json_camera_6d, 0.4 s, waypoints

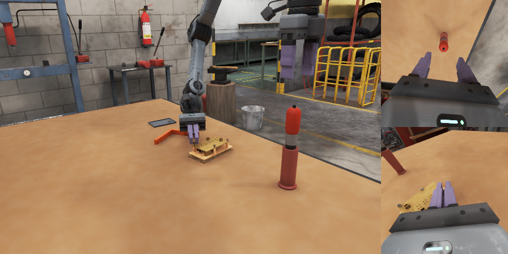R 12 40 902, 5 59 -80, -100 5 -3, 8. L 249 -129 620, 4 94 34, 85 -21 49, 62. Base. Camera 400, -4 -94 -33
{"right": {"position": [0.012, 0.040, 0.902], "rotation": [-0.028, -0.803, -0.595, -0.998, 0.054, -0.026], "gripper": 0.008}, "left": {"position": [0.249, -0.129, 0.620], "rotation": [-0.532, -0.264, 0.805, 0.846, -0.213, 0.489], "gripper": 0.062}, "base": [0.000, 0.000, 0.000]}

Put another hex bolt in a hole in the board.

{"right": {"position": [0.012, 0.040, 0.902], "rotation": [-0.029, -0.803, -0.595, -0.998, 0.054, -0.025], "gripper": 0.023}, "left": {"position": [0.249, -0.129, 0.620], "rotation": [-0.532, -0.264, 0.805, 0.846, -0.213, 0.489], "gripper": 0.062}, "base": [0.000, 0.000, 0.000]}
